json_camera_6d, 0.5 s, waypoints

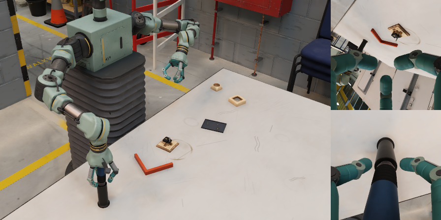R -241 259 1515, -2 82 56, -100 -6 4, 46, tips 0 -31 147, 27 16 147, -27 16 147. L 37 -145 1995, -29 93 -23, 61 37 70, 26, tips 0 21 132, 19 -10 132, -18 -10 133. Base. Camera 1204, 2 -83 -56
{"right": {"position": [-0.241, 0.259, 1.515], "rotation": [-0.065, 0.562, -0.824, -0.998, -0.057, 0.040], "gripper": 0.046, "thumb": [0.000, -0.031, 0.147], "index": [0.027, 0.016, 0.147], "middle": [-0.027, 0.016, 0.147]}, "left": {"position": [0.037, -0.145, 1.995], "rotation": [-0.739, -0.063, 0.671, 0.608, 0.367, 0.704], "gripper": 0.026, "thumb": [0.000, 0.021, 0.132], "index": [0.019, -0.010, 0.132], "middle": [-0.018, -0.010, 0.133]}, "base": [0.000, 0.000, 0.000]}

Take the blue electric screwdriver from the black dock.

{"right": {"position": [-0.241, 0.261, 1.518], "rotation": [-0.060, 0.549, -0.834, -0.997, -0.073, 0.024], "gripper": 0.046, "thumb": [0.000, -0.031, 0.147], "index": [0.027, 0.016, 0.147], "middle": [-0.027, 0.016, 0.146]}, "left": {"position": [0.037, -0.145, 1.995], "rotation": [-0.739, -0.062, 0.671, 0.608, 0.369, 0.703], "gripper": 0.026, "thumb": [0.000, 0.021, 0.132], "index": [0.019, -0.011, 0.132], "middle": [-0.018, -0.010, 0.133]}, "base": [0.000, 0.000, 0.000]}
